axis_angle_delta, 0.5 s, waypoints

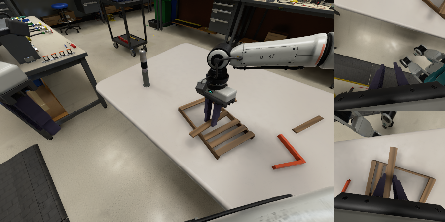R 436 -267 109, -16 -6 -98, 91 37 -17, 24. L 402 228 273, 0 -2 -100, -55 -84 2, 33. Base. Head -13 48. Camera 146 -18 546, 65 -15 -74, -22 -97 0

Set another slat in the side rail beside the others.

right position: -0.2 -0.4 0.0; rotation: -0.13 0.57 -0.81 0.7; gripper: 0.0
left position: 0.2 -0.4 0.0; rotation: 0.23 -0.26 -0.94 0.6
base: 0.0 0.0 -9.8
